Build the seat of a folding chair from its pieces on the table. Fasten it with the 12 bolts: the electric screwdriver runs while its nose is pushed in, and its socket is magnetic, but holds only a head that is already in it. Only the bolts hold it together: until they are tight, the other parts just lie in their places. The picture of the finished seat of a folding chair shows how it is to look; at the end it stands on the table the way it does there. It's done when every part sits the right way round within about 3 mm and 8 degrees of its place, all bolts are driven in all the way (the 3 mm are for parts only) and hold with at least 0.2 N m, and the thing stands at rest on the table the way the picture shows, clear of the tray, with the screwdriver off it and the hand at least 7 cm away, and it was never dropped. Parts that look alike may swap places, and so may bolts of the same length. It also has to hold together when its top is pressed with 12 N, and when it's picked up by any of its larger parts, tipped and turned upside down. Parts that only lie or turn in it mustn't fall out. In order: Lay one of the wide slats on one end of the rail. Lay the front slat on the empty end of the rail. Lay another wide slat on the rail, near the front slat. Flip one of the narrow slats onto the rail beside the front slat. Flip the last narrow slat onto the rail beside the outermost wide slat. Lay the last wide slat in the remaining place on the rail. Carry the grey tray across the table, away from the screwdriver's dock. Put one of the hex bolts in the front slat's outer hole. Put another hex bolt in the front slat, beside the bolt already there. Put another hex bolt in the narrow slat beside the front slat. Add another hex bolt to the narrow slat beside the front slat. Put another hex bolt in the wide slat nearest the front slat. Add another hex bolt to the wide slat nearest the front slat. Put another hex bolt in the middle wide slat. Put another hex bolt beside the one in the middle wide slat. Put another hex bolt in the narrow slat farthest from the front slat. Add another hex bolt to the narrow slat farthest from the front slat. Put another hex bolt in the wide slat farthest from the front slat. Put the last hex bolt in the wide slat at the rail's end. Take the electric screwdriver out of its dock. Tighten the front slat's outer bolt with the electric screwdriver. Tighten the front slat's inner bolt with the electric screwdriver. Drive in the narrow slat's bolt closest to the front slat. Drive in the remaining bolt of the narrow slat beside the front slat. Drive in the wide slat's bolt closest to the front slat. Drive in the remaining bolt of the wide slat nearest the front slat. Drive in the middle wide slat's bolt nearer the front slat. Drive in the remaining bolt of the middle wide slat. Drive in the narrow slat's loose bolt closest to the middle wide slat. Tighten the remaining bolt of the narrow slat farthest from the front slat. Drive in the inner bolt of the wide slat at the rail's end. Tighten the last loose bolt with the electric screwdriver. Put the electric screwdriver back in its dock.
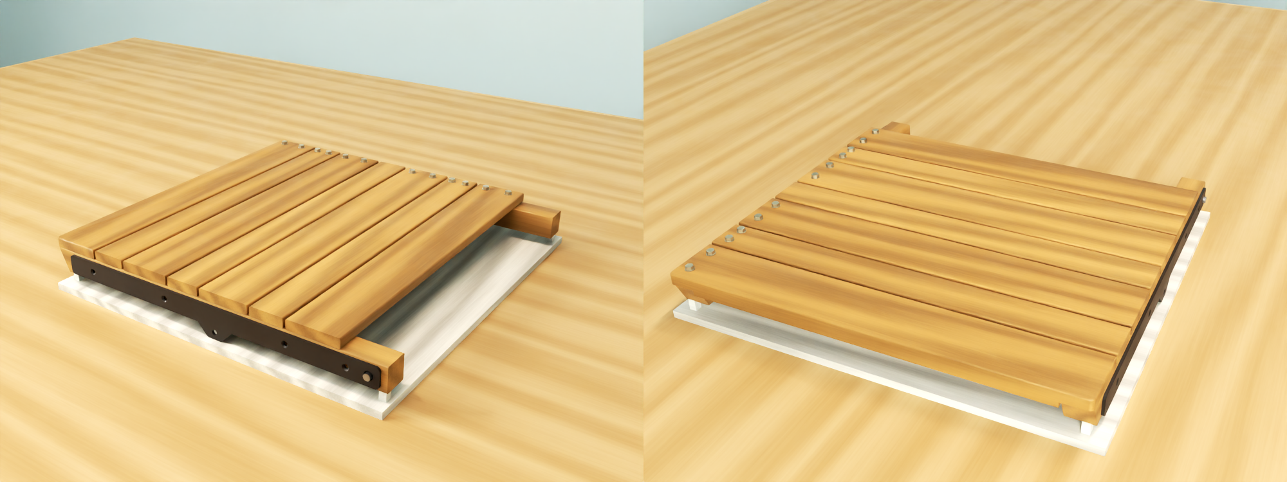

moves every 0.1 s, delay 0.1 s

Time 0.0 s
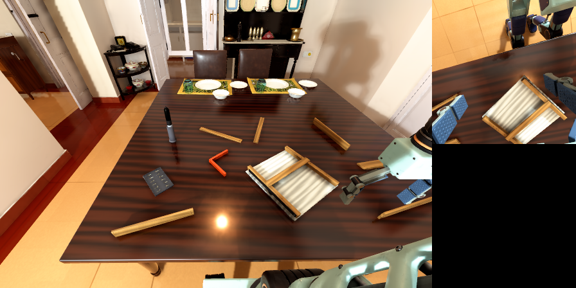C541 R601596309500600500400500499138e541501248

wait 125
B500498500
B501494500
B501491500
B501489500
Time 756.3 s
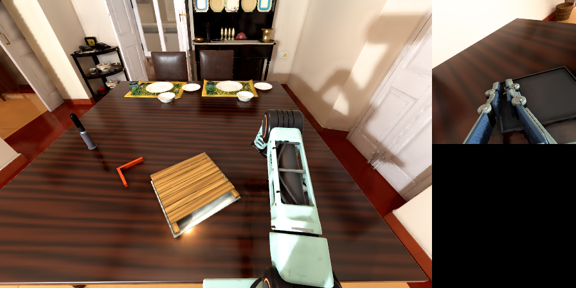C541 R602665366573550454447500415010e543563342

R498499497501491500500
R498500497500491500500
R499501499500494500500
R499502500
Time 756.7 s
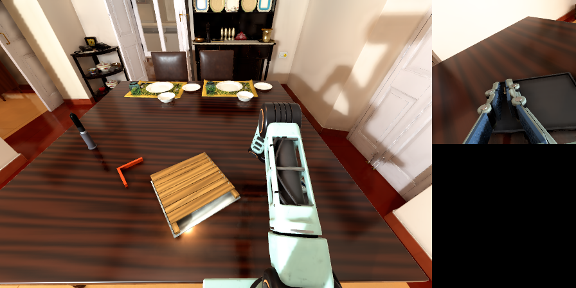C541 R602665365578550463457500410010e540558341

R499502500
R500503500
hold
R500501500
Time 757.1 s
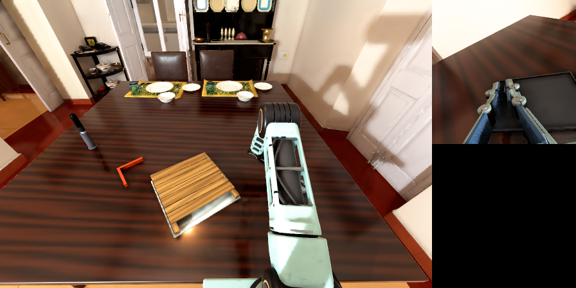C541 R601666365578550463457501410010e540558341

R500501500500500500495
R500501500500500500495
hold
hold
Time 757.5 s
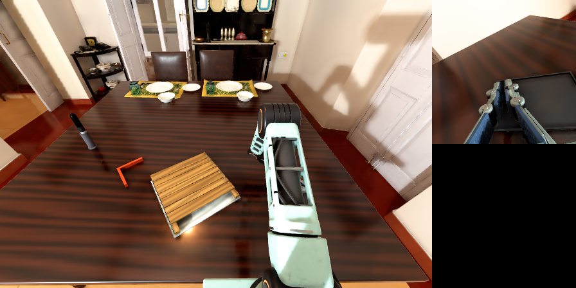C541 R601666365578550463457501410006e540558341

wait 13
R500497500
R500487500e504489494
R497476499500500502500
R490472499500499506500
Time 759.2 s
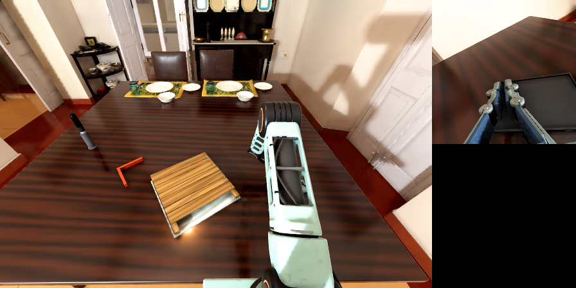C541 R601661365578550464457500409006e541553339

R479475499500498512500
R464485499501497519500
R453491499502496525500
R448495499502496528500
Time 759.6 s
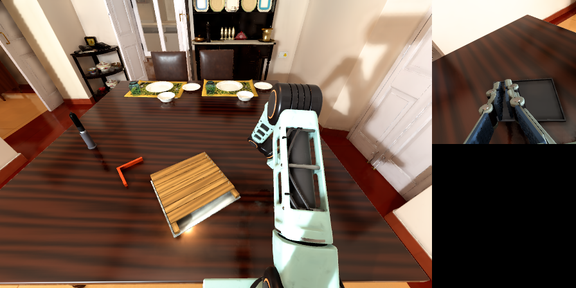C541 R592653365570564467461494408006e542541332

R445497499502495530500
R445498499503494530500
R445498499504493529500
R444497499506493530500
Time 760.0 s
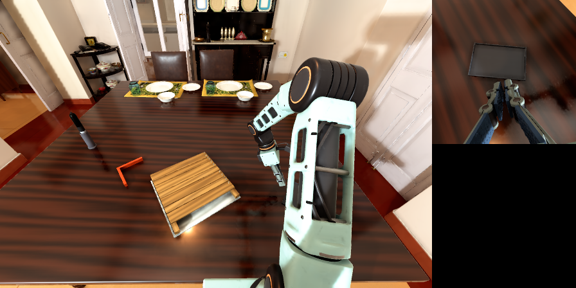C541 R569651364540588474474484405006e548528320

R445497499506493530500
R446497499507492529500
R446497500508492529500e530496482
R448497499509493527500
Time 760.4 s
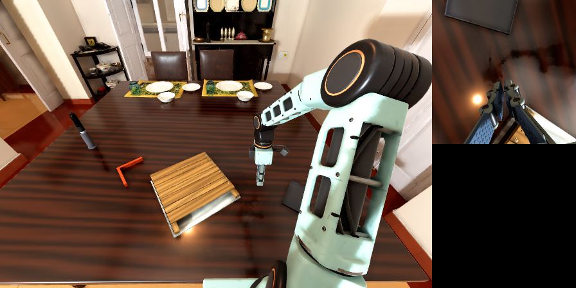C541 R545649364502599485492486401006e557521310

R453497499508494525500
R461500499507494520500
R473505500506496515500
R485511500503498509500
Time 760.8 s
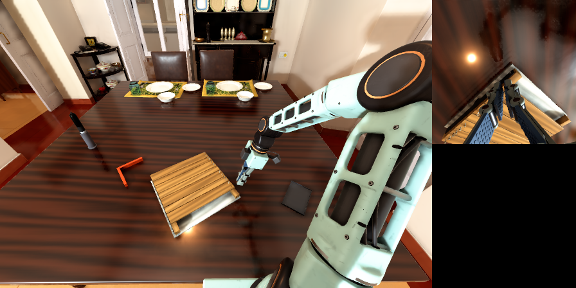C541 R524648363467594496507498400006e570524305

R494512500501500504500
R499508501
R500503500
hold
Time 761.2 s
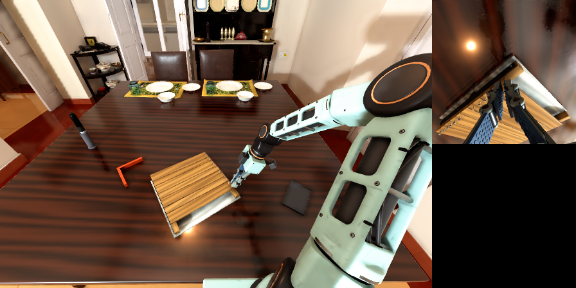C541 R521652363462593498507501400006e573526307

hold
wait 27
R501501500
R501502500
R501502500
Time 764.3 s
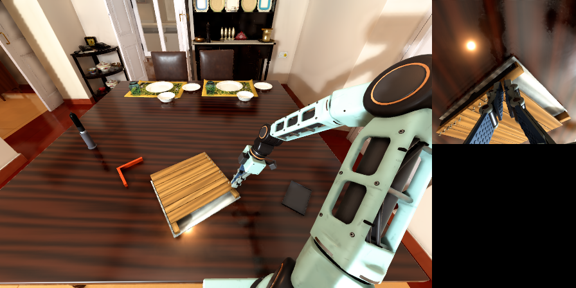C541 R521652363462593498507501400006e573526307

R500502500
hold
R499501501
hold
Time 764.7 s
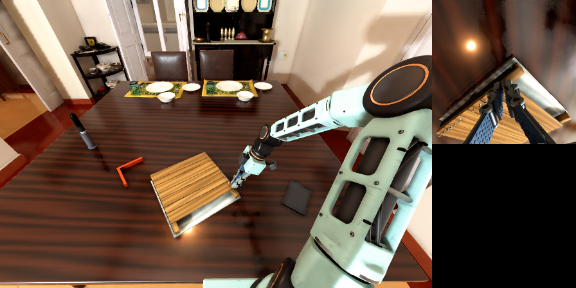C541 R522653363462593498507501400006e573527307

R499501500
R499500499
R499500498
R500501498
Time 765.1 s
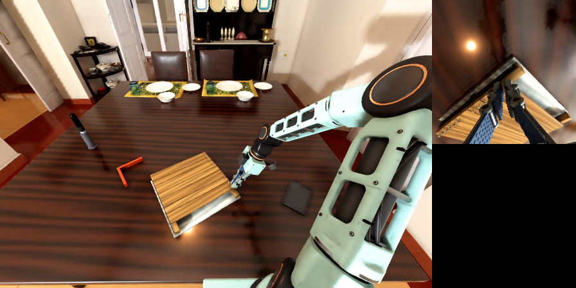C541 R521653363462593498507501400006e573527307

R501501498
R501501499
R502501499
R502501500
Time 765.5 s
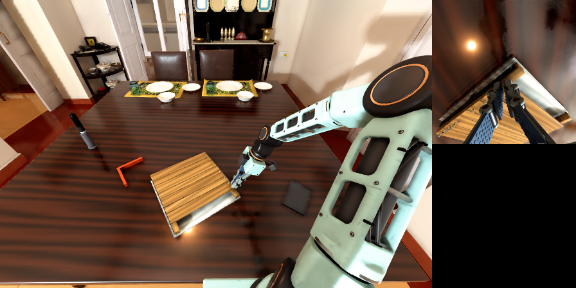C541 R521653363462593498507501400006e573527307

R501501501
hold
R500501501
R500501500
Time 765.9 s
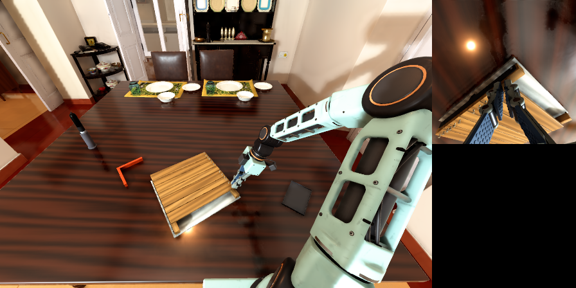C541 R521654363462593498507500400006e573527308

hold
R500500499
hold
hold
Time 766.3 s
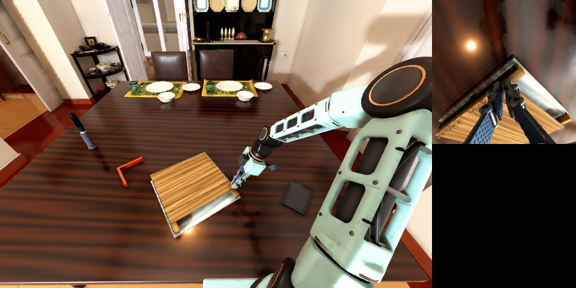C541 R521654363462593498507501400006e573527308

hold
Re505503500
hold
hold
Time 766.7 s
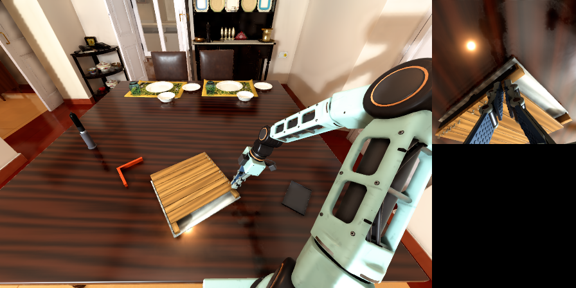C541 R521654363462593498507501400006e574528308

R500500500500500500505
R500500500500500500504
hold
R500493500
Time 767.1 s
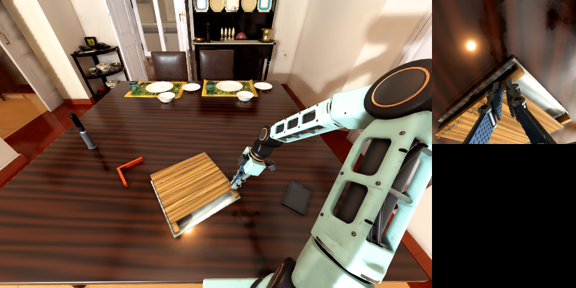C541 R521654363462593498507501400010e575528308

R500482500
R501476500
R501478499
R500485500
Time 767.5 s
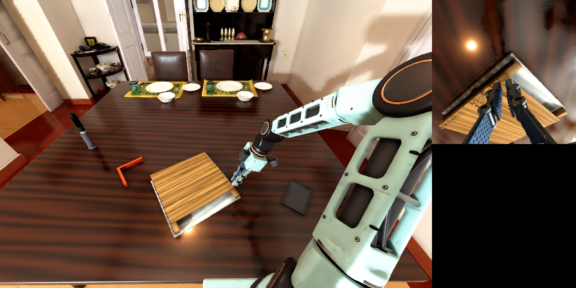C541 R522645363462593498507501400010e573523303

hold
hold
hold
hold
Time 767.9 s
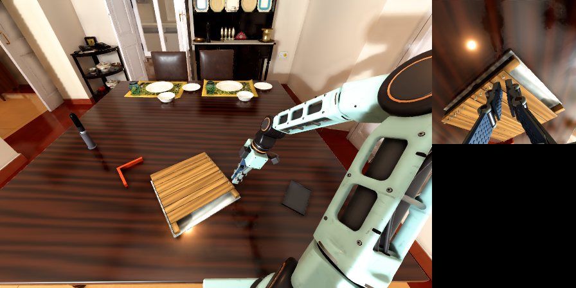C541 R522644363462593498507501400010e573523302

hold
hold
hold
hold
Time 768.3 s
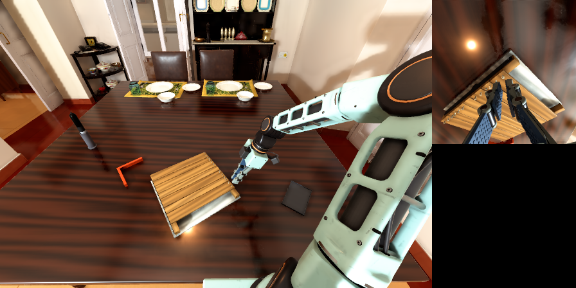C541 R522644363462593498507501400010e573523302

hold
hold
hold
hold
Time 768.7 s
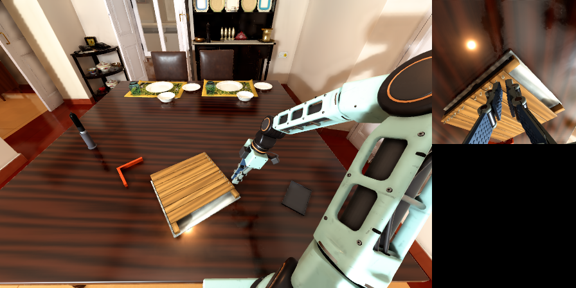C541 R521644363462593498507501400010e573523302

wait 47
B500502500
B500504500
B500507500
B500509500
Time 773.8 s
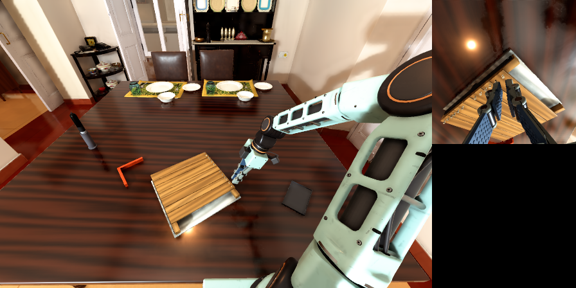C541 R521644363462593498507501400010e573523302

B500511500
B500514500
B500516500
B500518500
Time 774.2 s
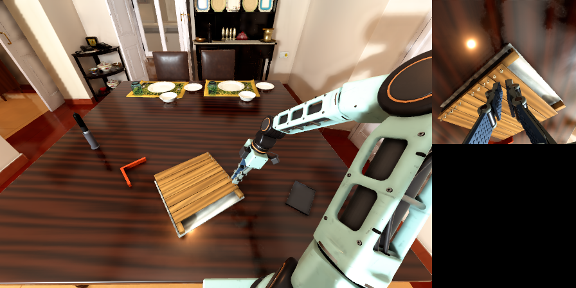C541 R521644363462593498507501400010e573523302

B500520500
B500522500
B500524500
B500526500
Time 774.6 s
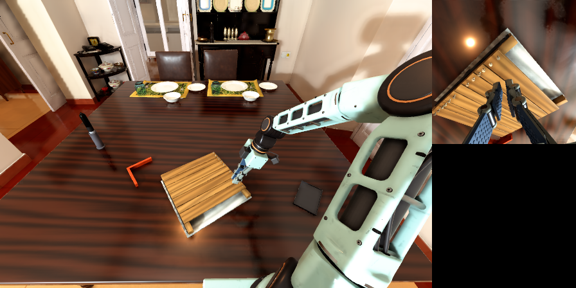C541 R521644363462593498507501400010e572523302

B500528500
B499529500
B499531500
B500532500
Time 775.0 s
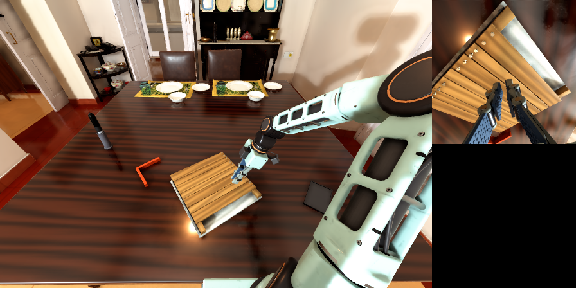C541 R522644363462593498507501400010e571523302

B500534500
B500535500
B500535500
B500537500
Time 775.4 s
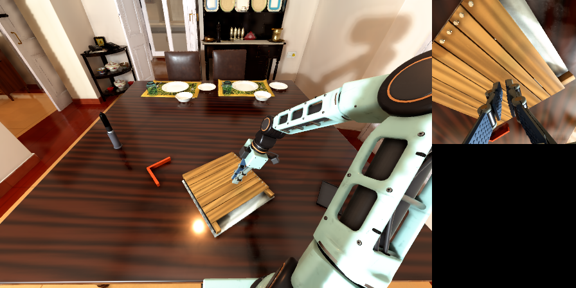C541 R522644363462593498507501400010e573523302

B500539500
B500539500
B500540500
B500539500
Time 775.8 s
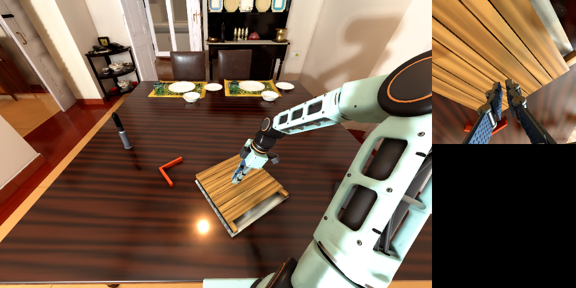C541 R522644363462593498507501400010e571523302

B500540500
B499541500
B499541500
B500540500
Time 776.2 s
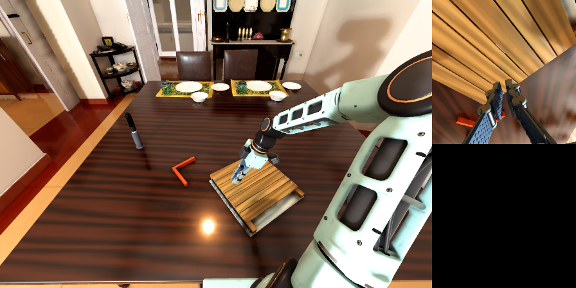C541 R522644363462593498507501400010e571523302

B500540500
B500540500
B500540500
B500540500
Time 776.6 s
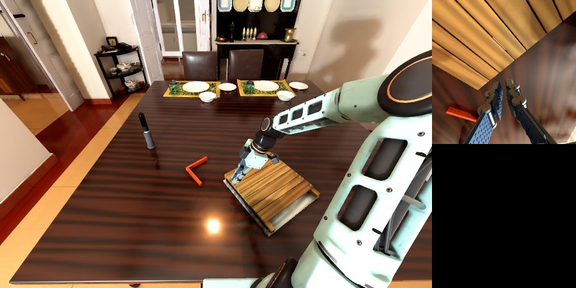C541 R522644363462593498507501400010e571523302

B500538500
B500538500
B500537500
B500535500
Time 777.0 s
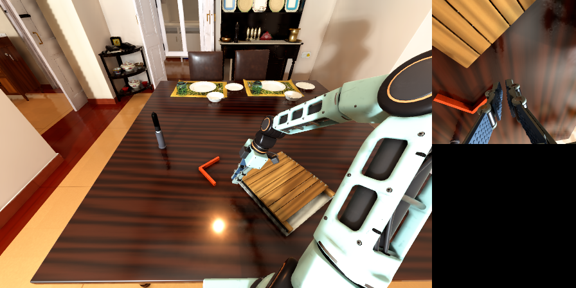C541 R521644363462593498507501400010e571523302

B500533500
B499532500
B499532500
B500529500
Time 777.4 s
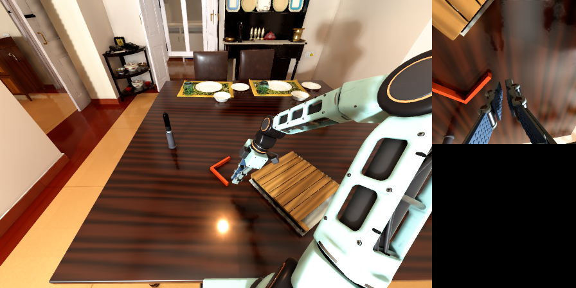C541 R522644363462593498507501400010e571523302

B500528500
B500526500
B500525500
B500523500
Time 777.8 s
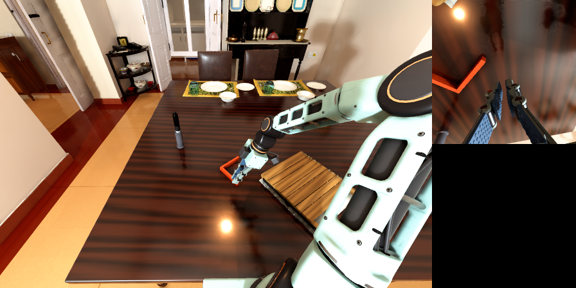C541 R522644363462593498507501400010e572523302

B500521500
B500518500
B500516500
B500514500
